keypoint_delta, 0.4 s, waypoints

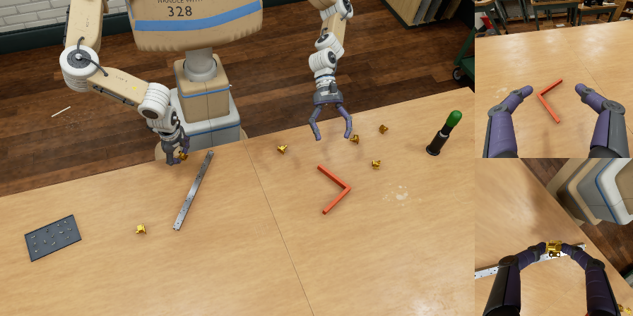R -172 1048 769, 11 98 17, 49 -20 85, 19, tips 0 -18 145, 0 17 146. L 295 944 774, 10 47 -88, -99 0 -11, 70, tips 0 44 146, 0 -43 147. Base. Camera 1131, 1 81 59, 100 -1 0

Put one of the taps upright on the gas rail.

R526507500502489559506491515t500509497i500487495 L501500500495500499504499500t500500500i500500500 B500500500
